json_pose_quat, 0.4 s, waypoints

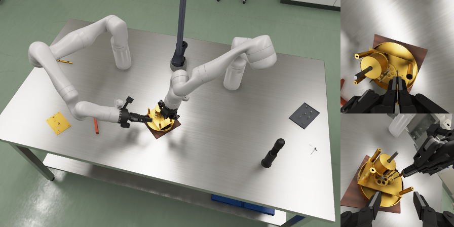R 460 -56 90, -37 82 -45, 50 58 65, 61. L 421 38 99, -9 -24 -97, 42 87 -26, 1. Camera 1139 258 1235, -54 -15 -83, -25 97 -1
{"right": {"position": [0.460, -0.056, 0.090], "rotation": [0.294, -0.143, -0.838, -0.436], "gripper": 0.061}, "left": {"position": [0.421, 0.038, 0.099], "rotation": [0.016, -0.221, -0.967, 0.130], "gripper": 0.001}}

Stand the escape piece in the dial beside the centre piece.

{"left": {"position": [0.419, 0.035, 0.098], "rotation": [0.013, -0.221, -0.970, 0.102], "gripper": 0.000}}
